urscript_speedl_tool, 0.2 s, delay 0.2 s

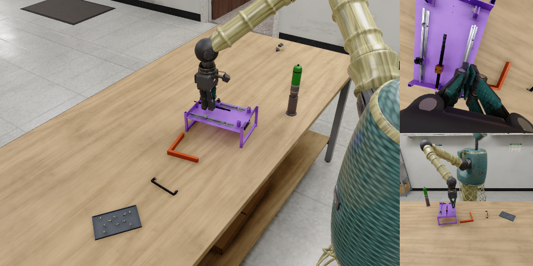R 10 793 1219, 1 100 0, -48 0 -88, 2. Base. Camera 946, -2 61 79, 100 3 0

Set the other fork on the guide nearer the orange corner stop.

speedl(in_tool([0.001, -0.002, 0.055, 0.00, 0.00, 0.00]), a=5)
rq_move(255)
set_base([0.000, 0.000, 0.00])
